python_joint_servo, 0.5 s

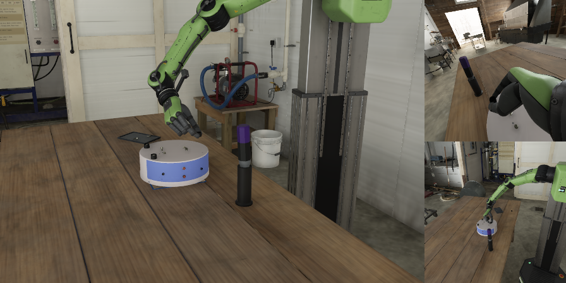R joints -45 62 49 59 108, 198 -558 152, 28 64 -71, 92 -40 0, 5, tips 15 33 124, 16 61 125, 6 45 66, -10 42 59. Torso joints 841. Base. Camera 1377 -709 508, -94 16 -31, 17 99 -1
arm.servo_j([-0.787, 1.074, 0.861, 1.026, 1.880])
arm.gripper.move(0.005)
arm.move_thumb(0.015, 0.033, 0.124)
arm.move_index(0.016, 0.061, 0.125)
arm.move_middle(0.006, 0.045, 0.066)
arm.move_ring(-0.010, 0.042, 0.059)
torso.move(0.841)
base.move(0.000, 0.000, 0.000)

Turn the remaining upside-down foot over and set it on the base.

arm.servo_j([-0.770, 1.045, 0.877, 0.959, 1.846])
arm.gripper.move(0.000)
arm.move_thumb(0.015, 0.037, 0.123)
arm.move_index(0.016, 0.057, 0.124)
